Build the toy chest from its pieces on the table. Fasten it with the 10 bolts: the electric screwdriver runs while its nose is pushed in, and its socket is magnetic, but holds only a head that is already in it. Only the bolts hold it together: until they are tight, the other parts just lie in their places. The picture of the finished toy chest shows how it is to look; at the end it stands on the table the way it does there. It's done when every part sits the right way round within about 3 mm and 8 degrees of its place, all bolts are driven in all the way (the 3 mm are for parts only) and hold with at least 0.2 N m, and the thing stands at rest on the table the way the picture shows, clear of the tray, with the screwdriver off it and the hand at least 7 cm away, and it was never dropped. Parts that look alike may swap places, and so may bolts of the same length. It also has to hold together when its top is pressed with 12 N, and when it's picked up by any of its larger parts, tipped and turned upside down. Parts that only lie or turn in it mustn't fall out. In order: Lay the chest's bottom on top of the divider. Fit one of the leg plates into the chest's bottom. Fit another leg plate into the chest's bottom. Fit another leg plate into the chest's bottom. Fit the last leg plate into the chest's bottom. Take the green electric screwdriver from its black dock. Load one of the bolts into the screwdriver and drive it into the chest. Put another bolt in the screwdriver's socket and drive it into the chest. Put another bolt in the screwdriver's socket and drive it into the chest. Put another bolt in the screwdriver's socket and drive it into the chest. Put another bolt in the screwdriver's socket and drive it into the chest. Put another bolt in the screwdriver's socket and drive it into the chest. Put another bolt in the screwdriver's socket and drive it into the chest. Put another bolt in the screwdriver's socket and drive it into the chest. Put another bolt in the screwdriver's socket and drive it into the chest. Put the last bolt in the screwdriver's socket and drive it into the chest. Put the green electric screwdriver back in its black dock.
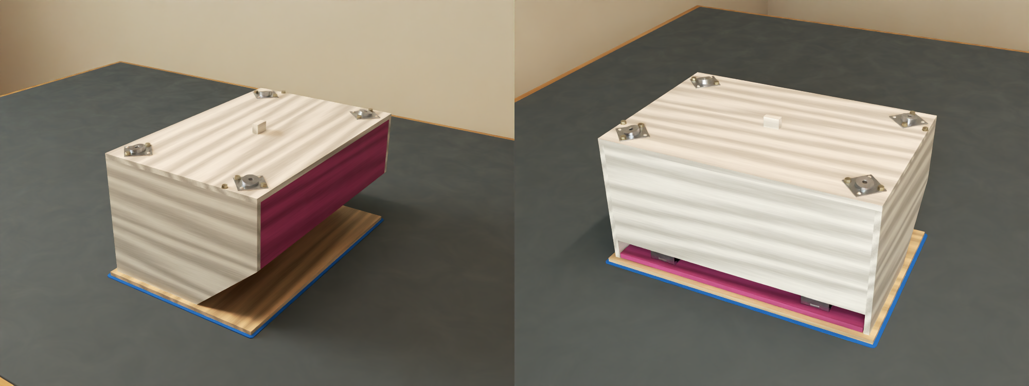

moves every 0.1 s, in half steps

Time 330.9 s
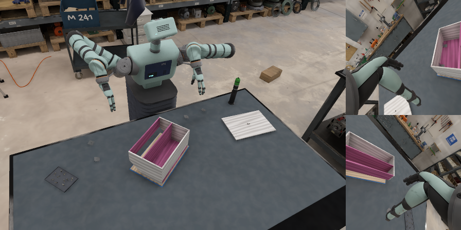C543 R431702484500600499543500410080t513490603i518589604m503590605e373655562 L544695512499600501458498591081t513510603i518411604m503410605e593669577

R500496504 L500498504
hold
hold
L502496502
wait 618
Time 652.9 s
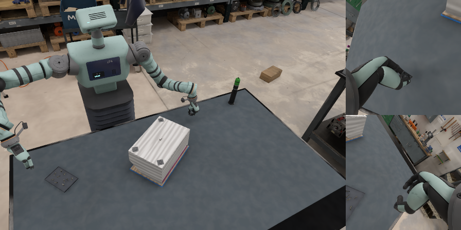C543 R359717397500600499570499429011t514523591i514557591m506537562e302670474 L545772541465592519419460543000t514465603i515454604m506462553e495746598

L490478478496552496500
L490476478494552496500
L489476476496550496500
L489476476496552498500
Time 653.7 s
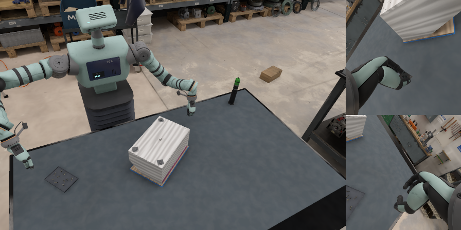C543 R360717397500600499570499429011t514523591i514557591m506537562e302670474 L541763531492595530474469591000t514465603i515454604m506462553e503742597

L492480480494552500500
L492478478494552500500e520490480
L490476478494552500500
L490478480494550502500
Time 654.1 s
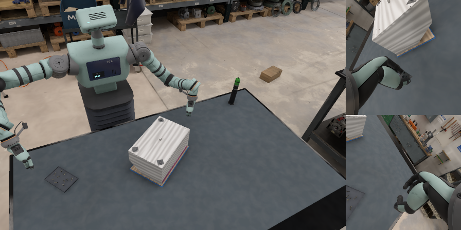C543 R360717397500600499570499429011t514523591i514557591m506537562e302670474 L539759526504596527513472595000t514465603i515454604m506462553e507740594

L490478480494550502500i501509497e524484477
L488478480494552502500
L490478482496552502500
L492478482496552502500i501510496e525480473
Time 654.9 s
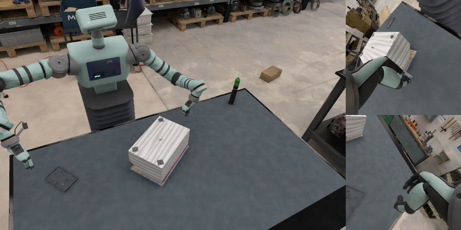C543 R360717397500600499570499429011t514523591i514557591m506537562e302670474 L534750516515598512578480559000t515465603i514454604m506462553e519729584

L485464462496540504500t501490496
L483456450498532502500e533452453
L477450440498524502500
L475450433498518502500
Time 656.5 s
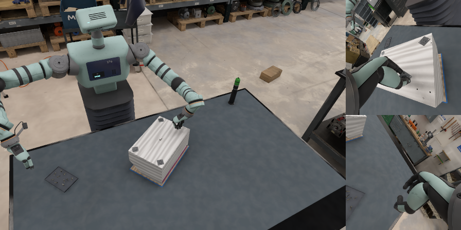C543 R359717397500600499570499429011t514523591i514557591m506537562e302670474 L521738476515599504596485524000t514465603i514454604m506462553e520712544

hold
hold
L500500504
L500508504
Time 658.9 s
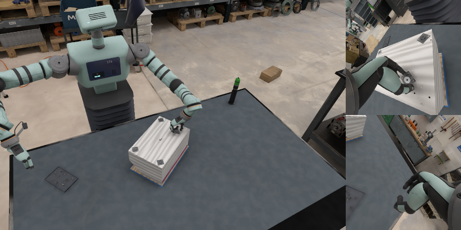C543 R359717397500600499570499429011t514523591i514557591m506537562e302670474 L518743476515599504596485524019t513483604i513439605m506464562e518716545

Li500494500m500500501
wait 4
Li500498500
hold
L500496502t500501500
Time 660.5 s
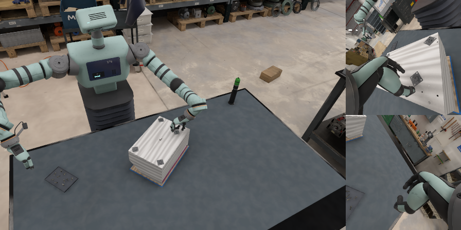C543 R359717397500600499570499429011t514523591i514557591m506537562e302670474 L519739473501600500597499524028t513489604i513432605m506464563e519712542

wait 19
Lt500502500i500497500
Lt500508501i500491501
Lt500515500i500486500
Lt500518499i500485499
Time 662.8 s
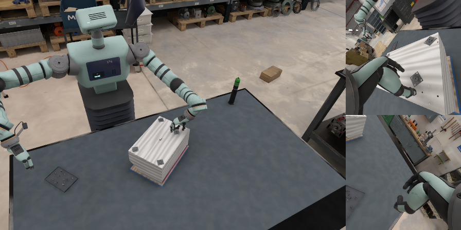C543 R359717397500600499570499429011t514523591i514557591m506537562e302670474 L519739473501600500597499524039t512495605i513424606m506464563e519712542

Lt500515498i500487498
Li500491498
hold
hold
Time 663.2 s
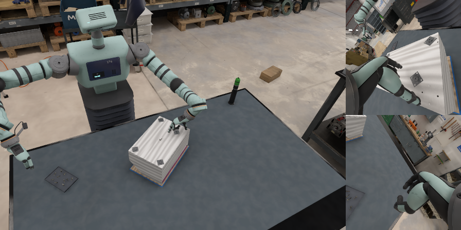C543 R359717397500600499570499429011t514523591i514557591m506537562e302670474 L519739473501600500597499524060t512510603i513412604m506464563e519712542

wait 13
Lt500498501i500501501
Lt500491500i500506501
L500498504t500487496i500512495
L500500506500502500500t500486490i500513490
L500504506500504500500t500488487i500512486
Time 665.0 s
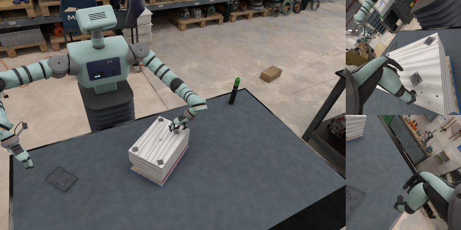C543 R359717397500600499570499429011t514523591i514557591m506537562e302670474 L519739474501600500597499523037t513495598i513427598m506464563e519713542

L500504506500504500500t501490490i501509490
L498504506500504500500t501489495i501510496
L500504506t501490498i501510499
L500504506500504500500t500494499i500505500
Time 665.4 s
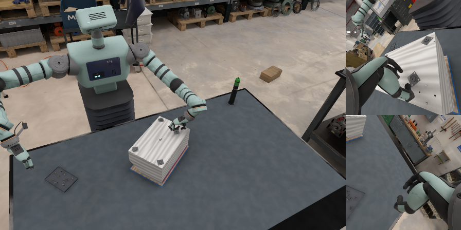C543 R359717397500600499570499429011t514523591i514557591m506537562e302670474 L519741474501600500598498521020t514483591i514439592m506464563e518713542

L500504506i500505500
L500504506500504500500i500504500
L500504506
L500504506500504500500t501498500i500502500
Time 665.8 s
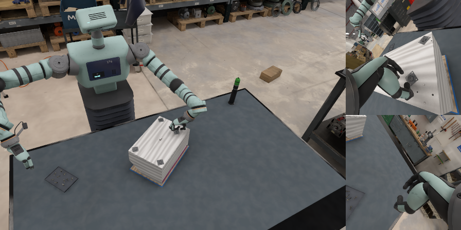C543 R359717397500600499570499429011t514523591i514557591m506537562e302670474 L519742475501600501598498518016t513482590i514443592m506464563e518713542

L500504506t501497500
L498504506500504500500t501497499i501504499m500500499
L498506506t500494498i501507497m500500497
L498508504t500493498i501508497
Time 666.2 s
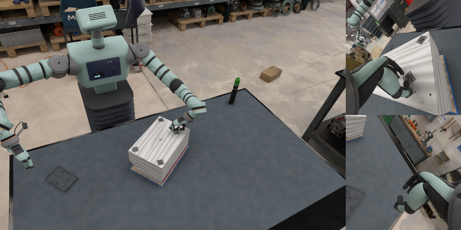C543 R359717397500600499570499429011t514523591i514557591m506537562e302670474 L519744476502600501599498515009t514477589i515448590m506464561e518714543

L500510504t500500501i499497501m500500501e488512494
L500512504
L500510502i499494502
L500506502
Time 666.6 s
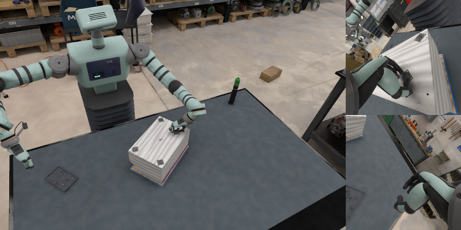C543 R359717397500600499570499429011t514523591i514557591m506537562e302670474 L519747476501600501599499515011t514478590i514444591m506464562e516716542

L500502502
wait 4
Lt500498500i500502501
Li500501500
Lt501495499i501504499m500500498
Lt501494498i501505498m500500497
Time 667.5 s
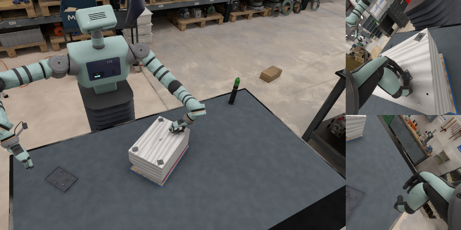C543 R359717397500600499570499429011t514523591i514557591m506537562e302670474 L519748476502600501599498515007t515475590i515446591m506464561e516717542

Lt500497499i500503499
Lt500497499i500503499m500500497
L500496504t500497499m500500497
Lt500496499i500503499
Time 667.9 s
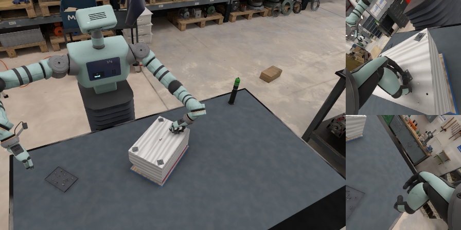C543 R359717397500600499570499429011t514523591i514557591m506537562e302670474 L519748476502600501599498516005t515473590i515448590m506464558e516717542

Li501504499m500500497
hold
Lt501496498m500500497
Lt501495498i501505498
Lm500499498
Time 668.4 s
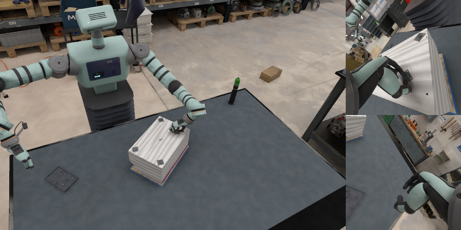C543 R359717397500600499570499429011t514523591i514557591m506537562e302670474 L519747476502600501599498516005t515473590i515448591m506464555e516717542

hold
Lm500499499
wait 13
L500494502
L500490502
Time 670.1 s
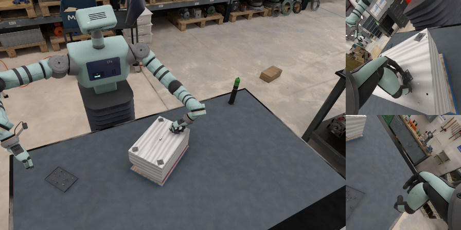C543 R359717397500600499570499429011t514523591i514557591m506537562e302670474 L519747476502600501599498516005t515473590i515448591m506462553e516716542

L502486504
L506488506500498500500
L512490508500496500500
L520492510498492500500
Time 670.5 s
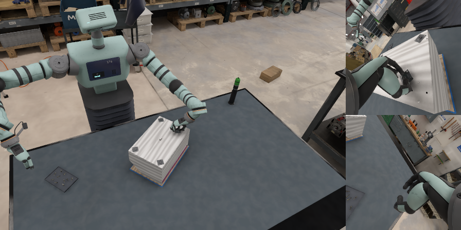C543 R359717397500600499570499429011t514523591i514557591m506537562e302670474 L520745477502600501599498517005t515473590i515448591m506462553e517715543

L526494511498490500500
L526496513500492500500
L526498515500492500500
L524498513500492500500
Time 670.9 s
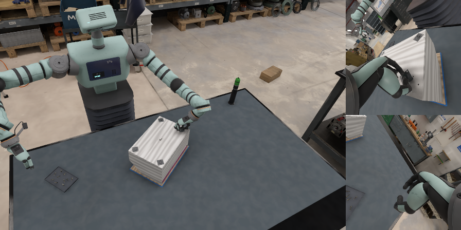C543 R359717397500600499570499429011t514523591i514557591m506537562e302670474 L526745479501600500597498524005t515473590i515448591m506462553e519715545

L518500512500492500500
L512500508
L506500504
L502500502
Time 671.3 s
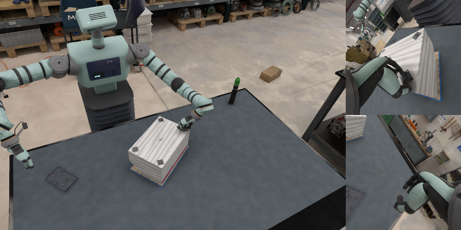C543 R359717397500600499570499429011t514523591i514557591m506537562e302670474 L529746480501600501596499527005t515473590i515448591m506462553e520715546

L500502502
L500502504
L500500504500498498500
L500500504500496498500
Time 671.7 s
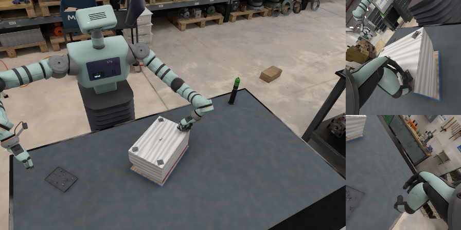C543 R359717397500600499570499429011t514523591i514557591m506537562e302670474 L529747480502600501596498528005t515473590i515448591m506462553e520715546

L500500504500496500500
L498500502
L496498502
L496498502
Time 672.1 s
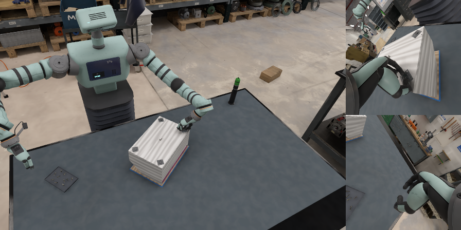C543 R359717397500600499570499429011t514523591i514557591m506537562e302670474 L529747480502600501596498529005t515473590i515448591m506462553e520716547

L500498500500504500500
L500498500500506500500
L500498500500506500500
L502498502500506500500
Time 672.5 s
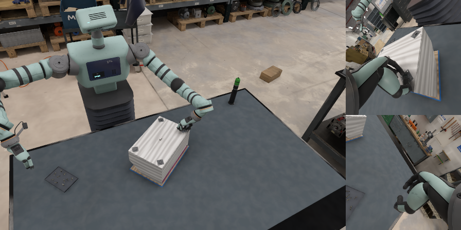C543 R359717397500600499570499429011t514523591i514557591m506537562e302670474 L529747480502600501597498526005t515473590i516449591m506462553e519715546

L504496504
L502496506t500495498
L500498506
L500500506500498500500
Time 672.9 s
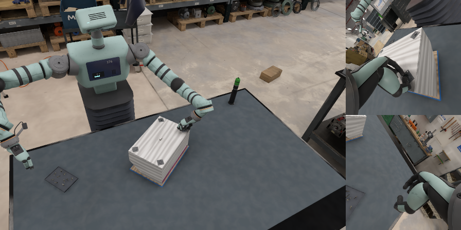C543 R359718397500600499570499429011t514523591i514557591m506537562e302670474 L529747480502600501597498524000t515468588i516450590m506462553e520714546

L498500506500496500500i500502500
L500500504498494500500t500501501
Lm500500501
L500500502500496500500i500501500m500500502
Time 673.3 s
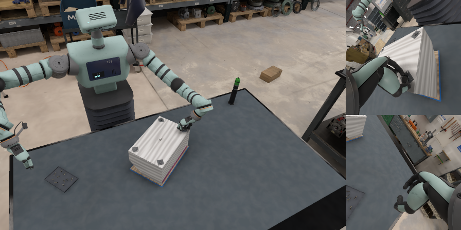C543 R359717397500600499570499429011t514523591i514557591m506537562e302670474 L529747480502600500596498527000t515468588i516450590m506462553e520715547

Lt500502501i500500501m500501503
L502500502t500503502m500501503
L504502502500502500500t500502502m500501503
L502500502500504500500t499503502i499499500m500500503
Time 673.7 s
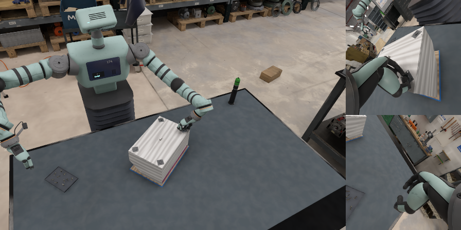C543 R359717397500600499570499429011t514523591i514557591m506537562e302670474 L529747480502600501596498528000t516468588i515450591m506464557e520715546

Lt499506502i499497500m500500504
L502498504t499508502i499495500m500500505
L502494504t500504501i500499500
L500490502t500506501i500497500
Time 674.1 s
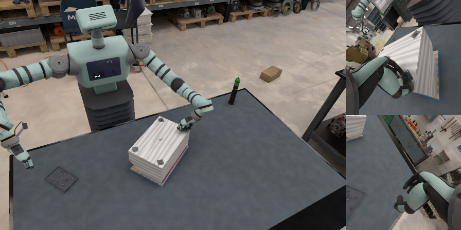C543 R360717397500600499570500429011t514523591i514557591m506537562e302670474 L529747480502600501596498527007t515475590i515446592m506464562e520715546

L498486502t500503500i500498500
hold
hold
hold
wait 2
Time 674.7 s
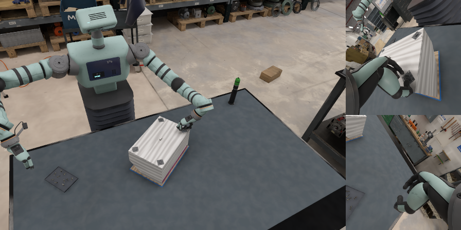C543 R359717397500600499570499429011t514523591i514557591m506537562e302670474 L529746480502600501596498527011t515477590i515444592m506464562e520714546

hold
L500494502
L500490500
L502486496i500499500
L502482494
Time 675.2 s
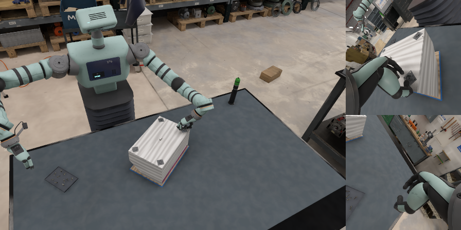C543 R359717397500600499570499429011t514523591i514557591m506537562e302670474 L529744479502600501596498527011t515477590i515444592m506464562e520713546

L502480492
L504482494
L502486496
hold
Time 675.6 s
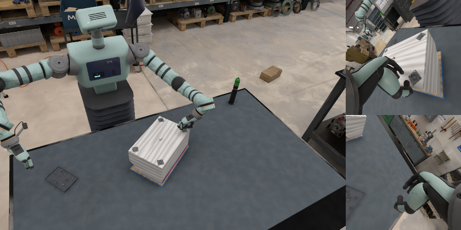C543 R359717397500600499570499429011t514523591i514557591m506537562e302670474 L530741477502600501596498527011t515477590i515443592m506464562e521710543

hold
hold
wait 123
L500496504500498502500
L502492508500494504500
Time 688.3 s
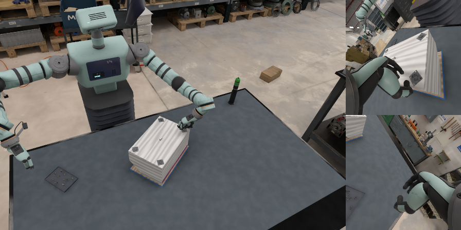C543 R359717397500600499570499429011t514523591i514557591m506537562e302670474 L530741477501600501596498528011t515477590i515443592m506464562e521710543

L504486516502488508500
L507484528504480514500
L511482540506472520500
L513478550507464526500e517512552
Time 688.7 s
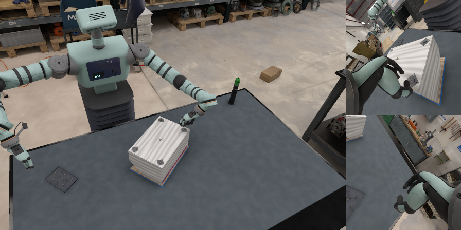C543 R359717397500600499570499429011t514523591i514557591m506537562e302670474 L531738482492600504591506542011t515477590i515443592m506464562e524711550

L515478560509458530500
L517482566511454534500
L517484568511454536500
L517486568507454536500
